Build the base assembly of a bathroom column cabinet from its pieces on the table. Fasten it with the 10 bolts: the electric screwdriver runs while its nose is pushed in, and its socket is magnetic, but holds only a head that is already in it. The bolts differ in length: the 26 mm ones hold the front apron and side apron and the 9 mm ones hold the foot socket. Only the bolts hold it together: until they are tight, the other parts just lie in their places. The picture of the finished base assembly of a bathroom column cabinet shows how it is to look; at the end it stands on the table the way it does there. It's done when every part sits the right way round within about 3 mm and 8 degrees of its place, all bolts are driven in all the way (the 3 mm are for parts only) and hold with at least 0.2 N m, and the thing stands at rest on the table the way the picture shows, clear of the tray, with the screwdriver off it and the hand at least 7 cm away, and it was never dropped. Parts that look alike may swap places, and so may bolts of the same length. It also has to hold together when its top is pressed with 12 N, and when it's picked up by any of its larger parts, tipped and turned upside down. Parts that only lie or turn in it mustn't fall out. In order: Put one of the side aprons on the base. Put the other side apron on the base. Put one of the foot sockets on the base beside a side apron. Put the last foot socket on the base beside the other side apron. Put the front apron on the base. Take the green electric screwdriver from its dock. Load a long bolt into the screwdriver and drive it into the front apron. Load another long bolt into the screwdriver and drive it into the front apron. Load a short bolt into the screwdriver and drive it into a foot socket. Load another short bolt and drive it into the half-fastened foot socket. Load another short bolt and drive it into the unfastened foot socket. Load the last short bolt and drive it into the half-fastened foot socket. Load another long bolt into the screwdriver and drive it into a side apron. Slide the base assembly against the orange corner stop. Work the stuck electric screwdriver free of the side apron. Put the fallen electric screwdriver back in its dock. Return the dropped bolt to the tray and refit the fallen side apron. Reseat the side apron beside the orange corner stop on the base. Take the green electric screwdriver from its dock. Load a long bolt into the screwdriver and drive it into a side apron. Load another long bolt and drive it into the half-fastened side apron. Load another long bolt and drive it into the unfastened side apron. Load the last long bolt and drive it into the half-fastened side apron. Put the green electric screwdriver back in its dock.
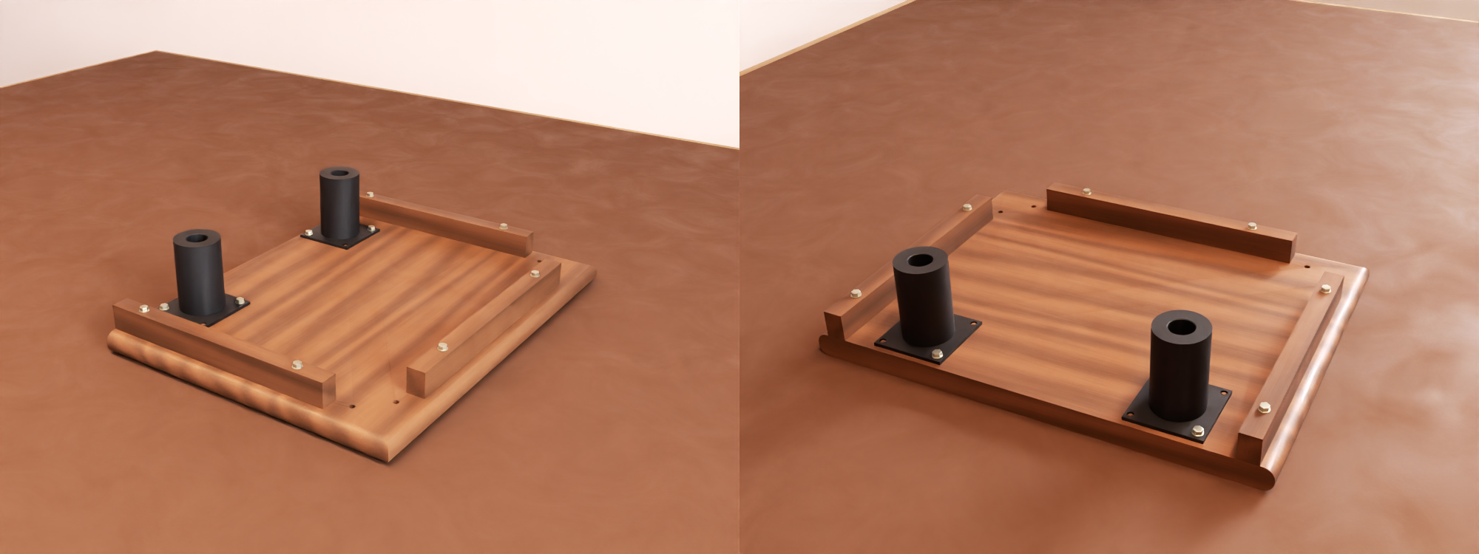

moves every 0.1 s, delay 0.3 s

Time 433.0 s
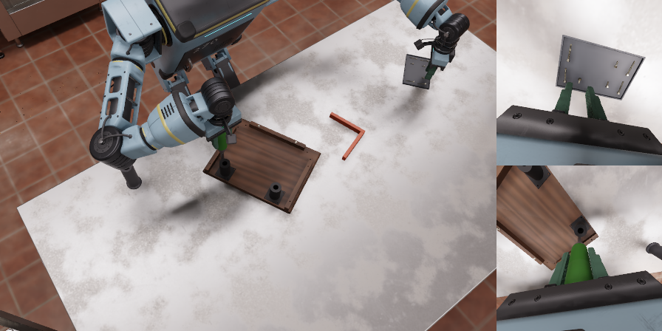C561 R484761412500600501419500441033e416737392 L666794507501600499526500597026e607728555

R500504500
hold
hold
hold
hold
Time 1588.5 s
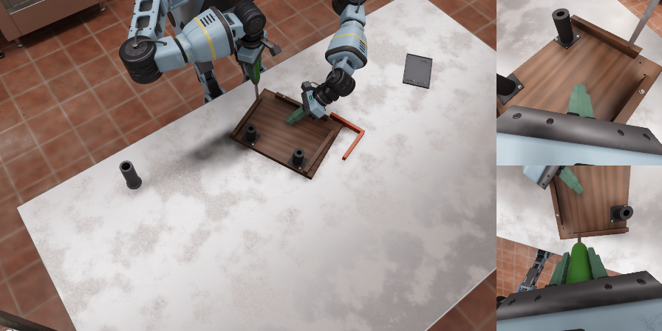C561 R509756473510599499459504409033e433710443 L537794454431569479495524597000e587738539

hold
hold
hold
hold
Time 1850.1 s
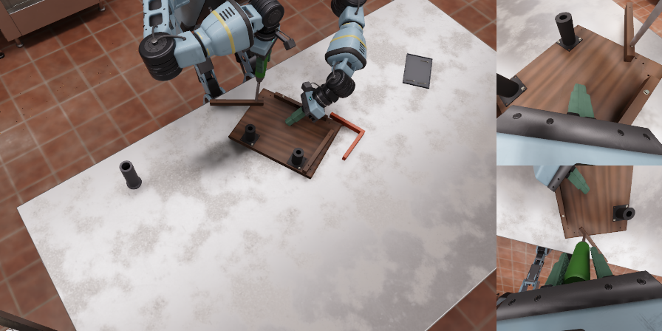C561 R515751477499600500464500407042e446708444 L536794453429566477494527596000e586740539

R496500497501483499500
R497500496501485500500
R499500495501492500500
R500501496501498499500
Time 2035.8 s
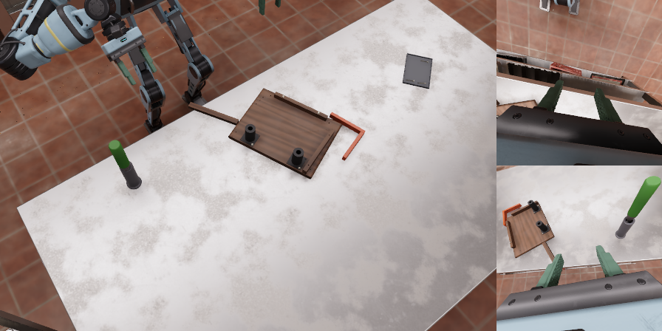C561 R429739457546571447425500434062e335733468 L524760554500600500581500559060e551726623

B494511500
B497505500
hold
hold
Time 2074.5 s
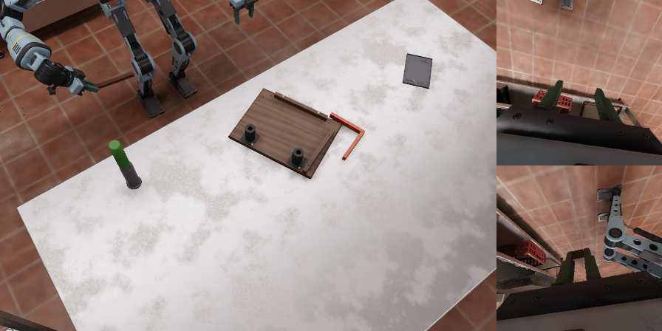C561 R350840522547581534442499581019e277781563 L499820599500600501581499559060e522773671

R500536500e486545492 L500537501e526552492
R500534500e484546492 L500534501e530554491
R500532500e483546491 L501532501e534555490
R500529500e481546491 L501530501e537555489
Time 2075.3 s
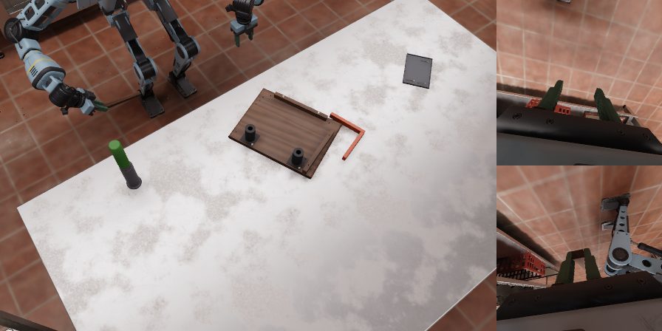C561 R350871522547581534442499581019e282805564 L499850598501600502581498559060e520801671

R500513501e478532492 L501513502e541542488
R499509500e479526493 L501509502e539536489
R500504500e481521493 L500505502e535530490
Re483515493 Le531524491
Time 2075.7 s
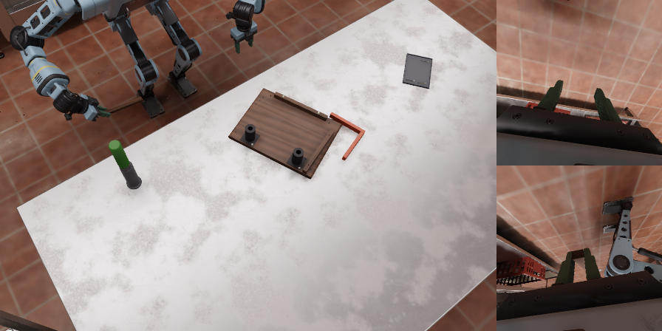C561 R350879522547581534442499582019e281814564 L499858598501600502581498559060e522811670

Re485510494 Le527518492
Re489508496 Le522513494
R500500501500500499500e492506497 Le516508495
Le511505497
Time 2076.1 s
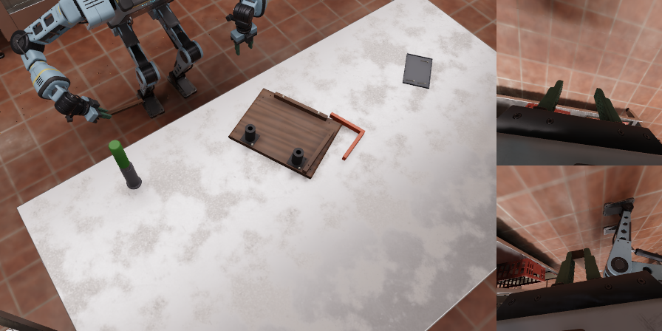C561 R350881522547582534442499582019e278818563 L499860598501600501581499559060e527816669

R500500500e497501499
hold
hold
hold
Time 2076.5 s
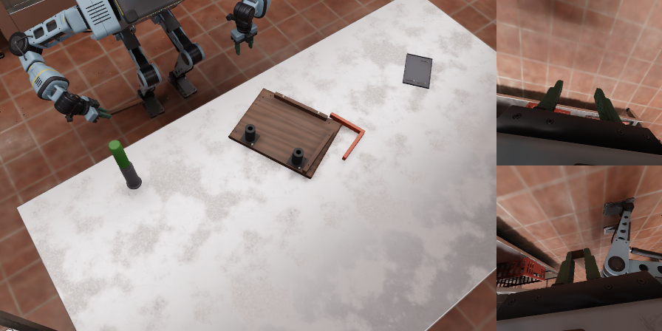C561 R350881522548581534442500582019e276820563 L499860599500600500581499559060e531819667

L500501500
hold
hold
hold
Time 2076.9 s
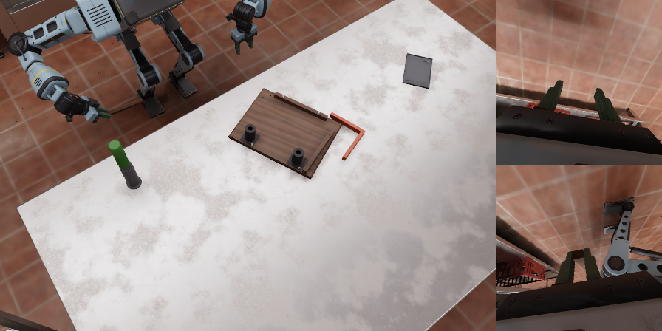C561 R350881522548581534442500582019e276819562 L499860599500600501581499559060e531818667

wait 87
L500501500499500500507
R500504500 L500504499499496500500
R499511501 L501510499500490500519
R498521502501500499500 L501520498501481500500
R498529503501500498500 L501529498500472500524
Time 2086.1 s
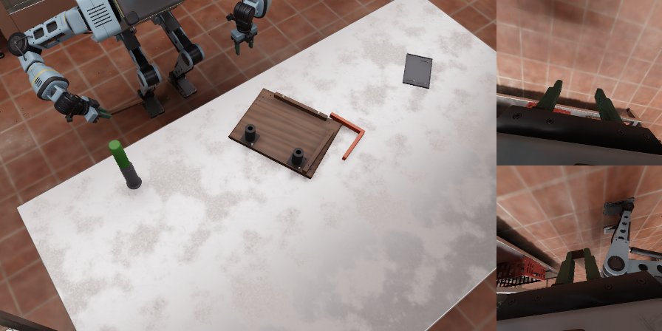C561 R350881522548581534442500582019e276819562 L499861599500600500580500559067e531819668

R496534504501500498500 L500534498500467500500
R494536505501500498500 L499535499500466500510
R494537505501500498500 L499533499500466500500
R494537505501500498500 L499531500500465499500
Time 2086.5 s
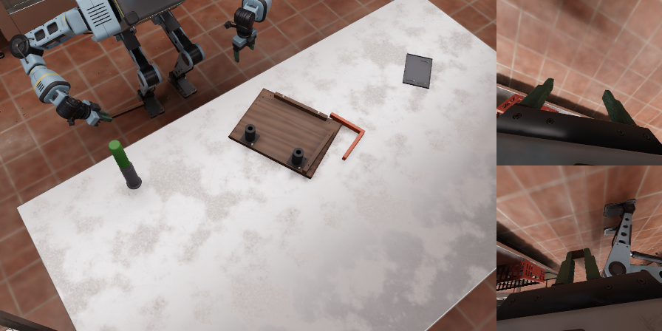C561 R349892523549580535442500582019e278823562 L500871598500600500556499583105e528824669

R494537504501500498500 L499528500500465499500
R494536504501500498500 L500525500499465500500
R494536505501500499500 L500522500499465500500
R494536507501500499500e513521505 L499519500500466500500
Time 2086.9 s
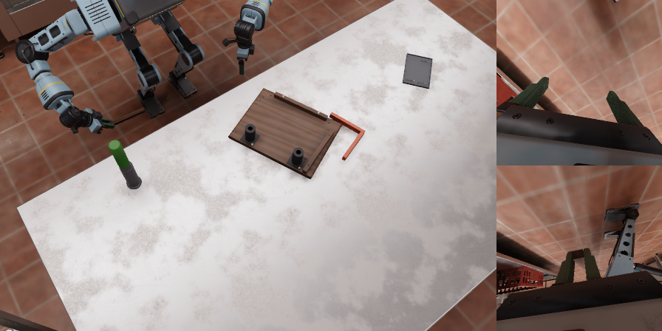C561 R347908525552577537442500582019e282830562 L499885598501600501505499600110e523832670

R495535510501500499500 L497518500500466500500
R495534514501499499500 L496518501500465500500
R494532516 L496517501500465500500
R493530519500498499500 L495516500500465500500
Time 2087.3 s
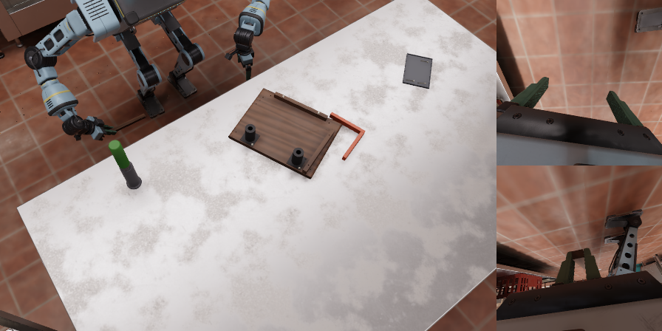C561 R344925528554575538442500582019e288839564 L498895598500600501454499589110e518838672

R492527524 L493516501501465500500
R491525527500498500500 L492517502502465500500
R491524528500497501500 L489517502502466501500
R494524527 L486518501503466502500
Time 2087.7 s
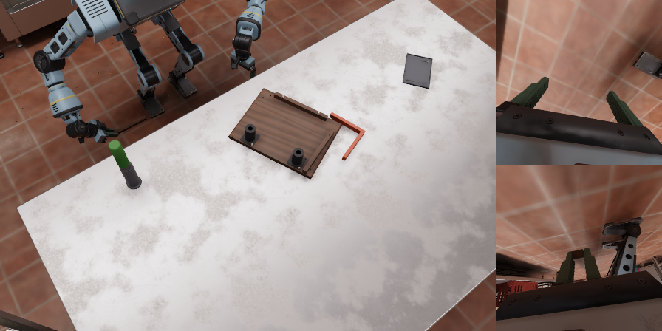C561 R341939536554574540440501580019e292845567 L496902598499600501414499552110e511845673

R497522528500498500500 L482517501504466503500
R501520529500498500500 L479516501505466503500e470521498
R508517530500498500500 L475515501505466504500e474517497
R514514530 L472514502506466505500e481512497
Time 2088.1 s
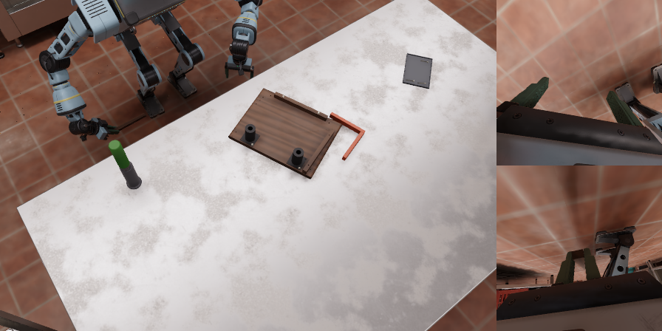C561 R338950548552574541438500578019e295849572 L491910598495600504400495501110e502854672

R518509530 L470512502507466506500e484509498
R521505529 L468511502507467506500e484508500
R520504525 L467512502506467506500
R518503520e506504513 L467514501506466507500
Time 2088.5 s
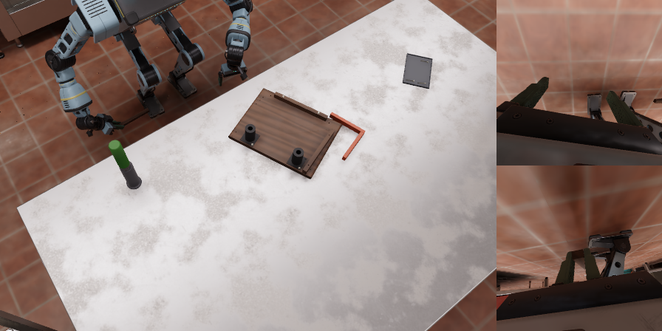C561 R342957562551574543436500577019e298851579 L479917599485599508414491450110e492860671

R513502514 L467514499506466507500
R509501508 L469514497506467507500
R505500504 L468516497506468509500
L467517498505468511500
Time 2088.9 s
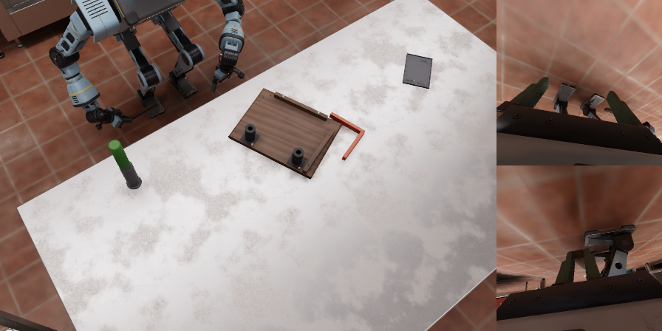C561 R351958572551574543436500577019e301852584 L465922599471595506452491413110e478864673

L466517498504469513500
L466518497502472515500
L470517498500478515500
L476514499499484513500
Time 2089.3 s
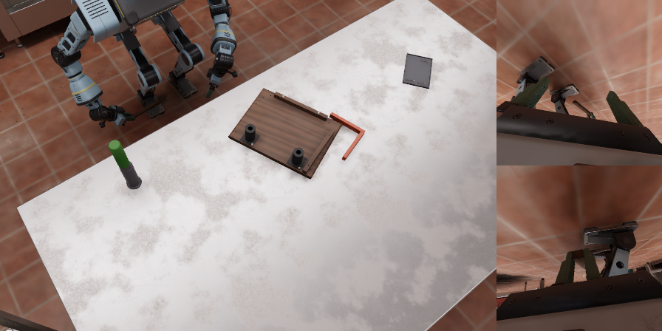C561 R352958574551574543436500577019e301852585 L450930598456590496501496400110e461867676

L483510499499490509500
L490507499499494505500
L495504499499497502500
hold
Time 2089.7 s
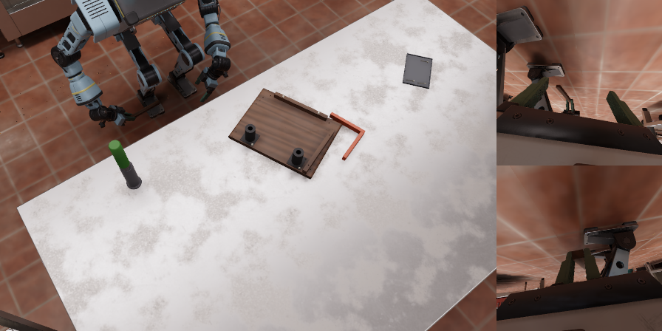C561 R352958574551574543436500577019e301852585 L438937597441579480532500405110e451866677

hold
hold
hold
hold
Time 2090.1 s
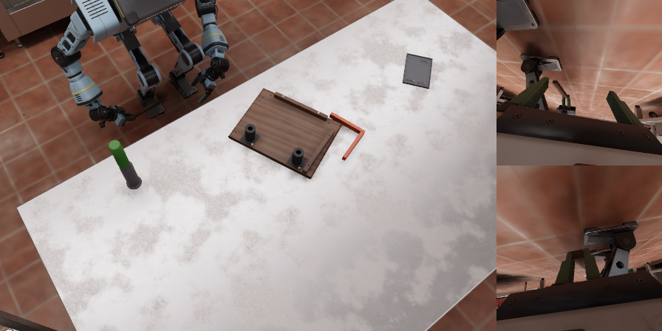C561 R352958574551574543436500577019e301852585 L436938596440577477536500407110e450866678

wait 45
R500500501
R500501504
R500502506
R500501506
R500500505
R500500505
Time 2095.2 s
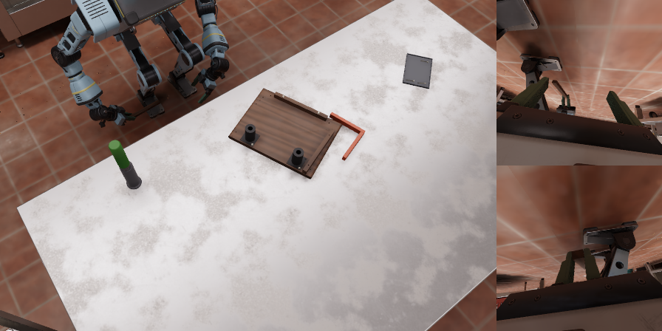C561 R352959575551574543436500577019e301853586 L436938596440577477536500407110e450866678

R499501506500501500500
R499501506
R499501505
R500501505
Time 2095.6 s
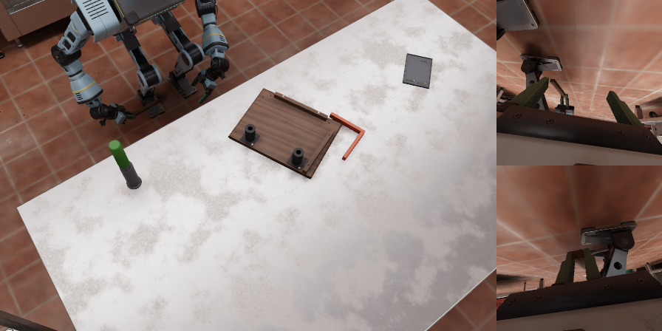C561 R352959577552574542437500577019e301852587 L436938596440577477536500407110e450866678

R500501506
R500501506500501500500
R499501505
R499501505
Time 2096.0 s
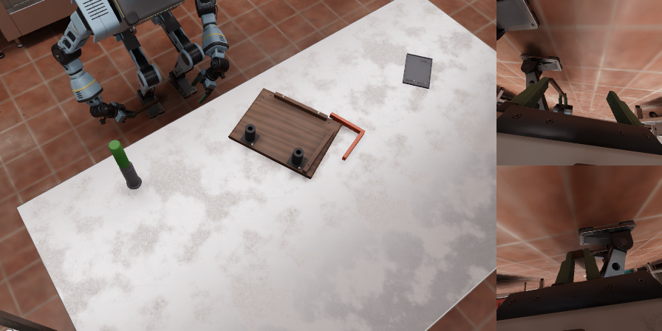C561 R352960580552575542437500578019e301852588 L436938596440577477536500407110e450866678

R500501505
R500501505
R499501505500501500500
R498501506
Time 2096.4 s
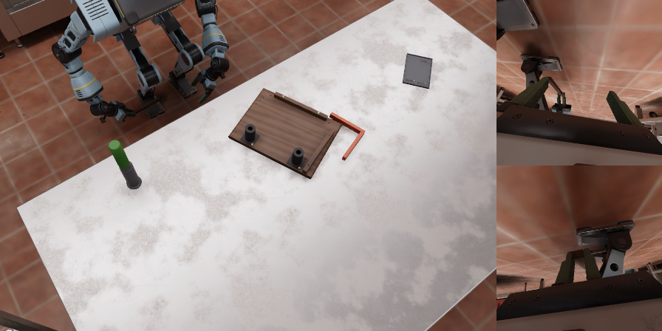C561 R352960582552575542438500578019e301852590 L436938596440577477536500407110e450866678

R498501505
R500501505
R500500505501501500500
R500500506
